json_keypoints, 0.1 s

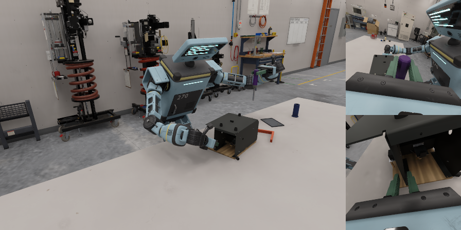R 572 -162 48, -18 85 -50, 98 21 0, 21. L 493 251 387, -9 -99 -8, -100 9 0, 27. Base. Camera 1352 -924 624, -79 50 -35, 54 84 -4
{"right": {"points": [593.4, -263.7, 107.3, 551.5, -166.2, 47.6, 591.6, -157.6, 47.7]}, "left": {"points": [503.8, 369.8, 396.4, 469.7, 252.7, 386.6, 516.8, 248.5, 386.4]}, "base": [0.0, 0.0, 0.000]}

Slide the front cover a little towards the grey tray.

{"right": {"points": [592.1, -258.8, 107.3, 550.4, -161.2, 47.6, 590.5, -152.6, 47.7]}, "left": {"points": [503.6, 369.7, 397.0, 482.8, 251.5, 387.1, 503.2, 249.7, 387.0]}}
